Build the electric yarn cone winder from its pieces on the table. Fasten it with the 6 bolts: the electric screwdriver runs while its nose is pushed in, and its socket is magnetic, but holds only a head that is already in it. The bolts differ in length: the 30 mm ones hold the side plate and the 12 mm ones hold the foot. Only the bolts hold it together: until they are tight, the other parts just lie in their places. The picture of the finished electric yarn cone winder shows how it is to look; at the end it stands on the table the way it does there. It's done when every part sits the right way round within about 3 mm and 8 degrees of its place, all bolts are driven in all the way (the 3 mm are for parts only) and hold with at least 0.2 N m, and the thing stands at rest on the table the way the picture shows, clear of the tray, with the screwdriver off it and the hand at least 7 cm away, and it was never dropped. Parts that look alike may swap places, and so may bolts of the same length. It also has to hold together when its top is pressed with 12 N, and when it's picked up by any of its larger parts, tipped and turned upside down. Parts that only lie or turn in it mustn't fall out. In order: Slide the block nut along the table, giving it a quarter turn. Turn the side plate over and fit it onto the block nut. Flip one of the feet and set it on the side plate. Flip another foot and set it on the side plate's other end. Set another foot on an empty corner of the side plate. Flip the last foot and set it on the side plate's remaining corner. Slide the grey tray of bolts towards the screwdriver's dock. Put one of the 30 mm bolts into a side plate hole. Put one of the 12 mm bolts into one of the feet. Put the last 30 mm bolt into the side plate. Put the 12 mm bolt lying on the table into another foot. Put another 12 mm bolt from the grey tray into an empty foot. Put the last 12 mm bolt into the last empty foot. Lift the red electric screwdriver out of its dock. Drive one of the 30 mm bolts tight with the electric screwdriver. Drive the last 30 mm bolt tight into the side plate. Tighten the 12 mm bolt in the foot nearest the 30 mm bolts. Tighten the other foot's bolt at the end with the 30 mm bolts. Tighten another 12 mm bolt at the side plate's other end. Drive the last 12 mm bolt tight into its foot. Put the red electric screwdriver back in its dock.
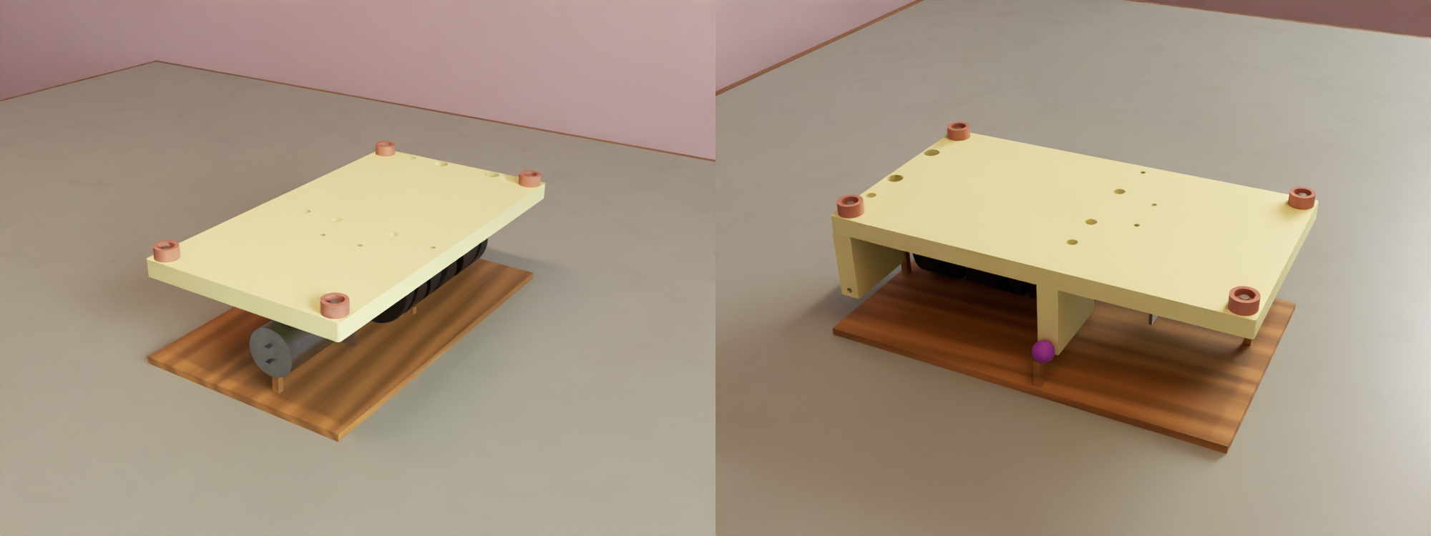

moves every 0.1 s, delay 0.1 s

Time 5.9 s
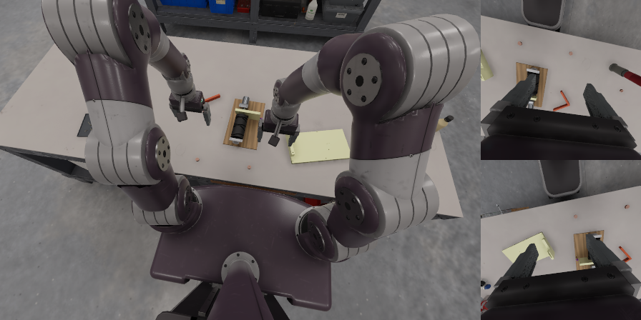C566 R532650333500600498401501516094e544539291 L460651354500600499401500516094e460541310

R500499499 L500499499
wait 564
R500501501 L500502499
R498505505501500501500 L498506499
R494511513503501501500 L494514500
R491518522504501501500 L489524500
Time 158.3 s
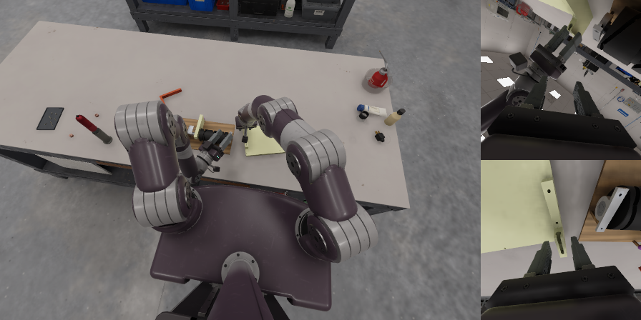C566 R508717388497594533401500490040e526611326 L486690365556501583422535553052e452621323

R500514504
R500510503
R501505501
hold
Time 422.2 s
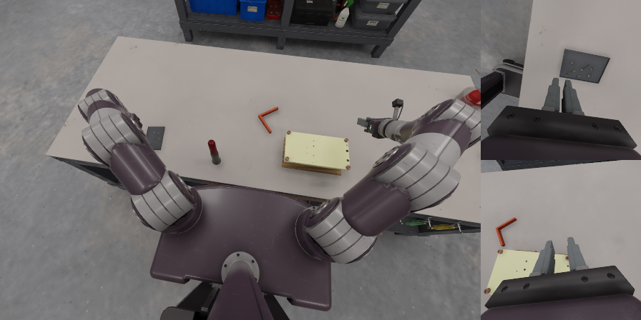C566 R634680374493571571600501508028e606585303 L382709369502600499501501600011e414606329

hold
hold
hold
R500500499 L500500500
R500505499 L500505500
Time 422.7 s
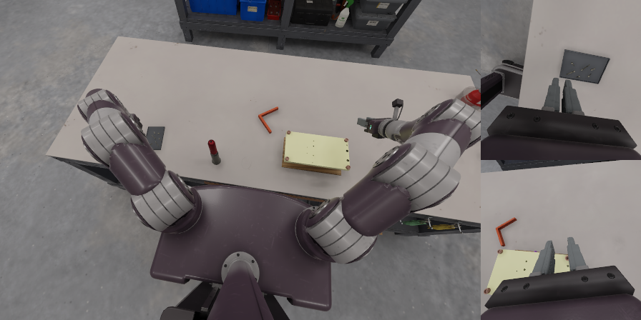C566 R634680374493571571600501508028e606585303 L382710369501600500501500600011e414605329

R500513499 L500513499
R500520499e499522500 L500520498
R500525499 L500526499
R500529499e499532499 L500529499
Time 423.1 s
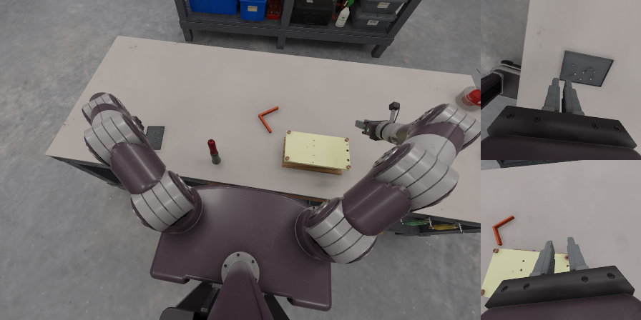C566 R634685374493571570600501509028e607590304 L382715369501600499501501600011e413611329

R501530499 L500530500
R500532498e499534500 L501532499
R501528499 L500528500
R499526498 L501525498
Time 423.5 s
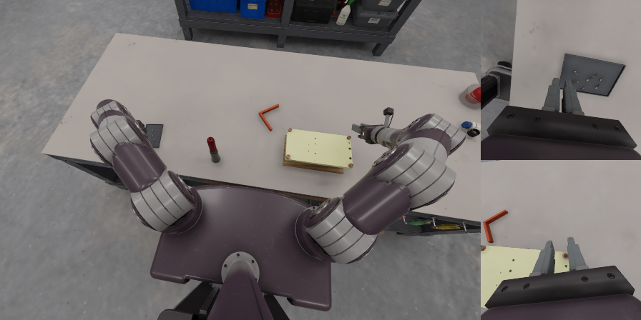C566 R634694374493571570600501509028e607599303 L382724369501600499501501600011e413619329

R500517499e499519500 L499516499
R500511499 L501511498
L500504499
hold
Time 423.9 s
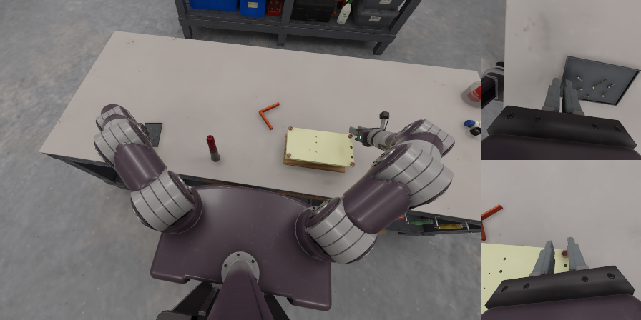C566 R634697374493570571600501509028e606602303 L382727369501600499501501600011e413622329

hold
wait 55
L500501499
L499503500
L499504500
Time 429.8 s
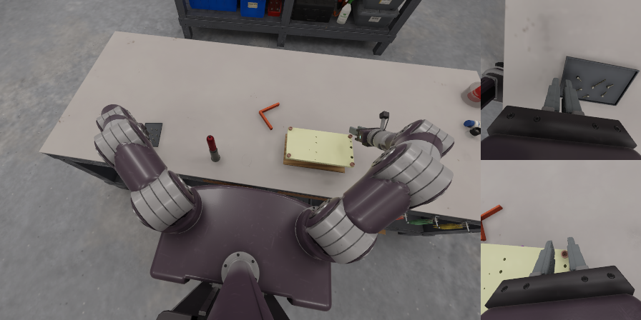C566 R634697374493571571600501508028e606602303 L382727369501600500501500600011e413623329

L499504499
L499505499
L499504500
L500504500
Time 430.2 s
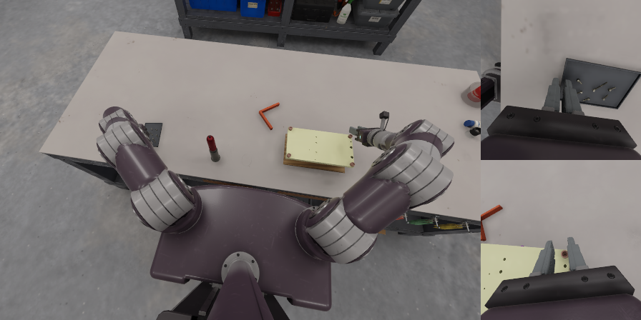C566 R634697374493571571600501508028e606602303 L381730369501600499501501600011e413626329

L499503500
L499503499
L499503499500500500500
L500503499
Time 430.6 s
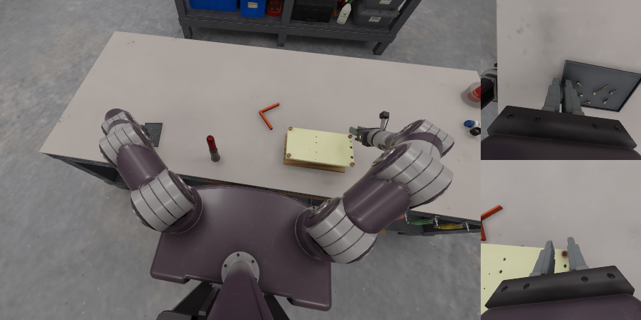C566 R634697374493571571600501508028e606602303 L381731370501600499501501600011e413628329

L501503499
L500499499
hold
hold
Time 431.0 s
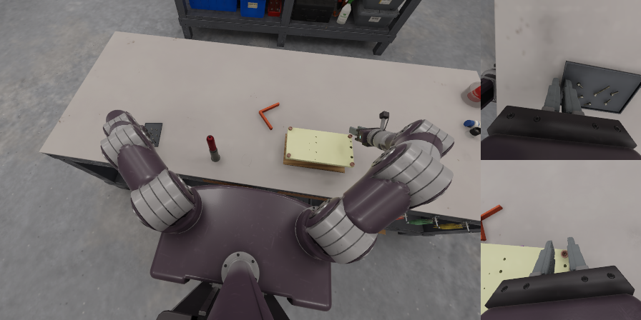C566 R634697374493570571600501508028e606602304 L381732370501600499501501600011e413630329

hold
hold
hold
L500499500500500500489
hold
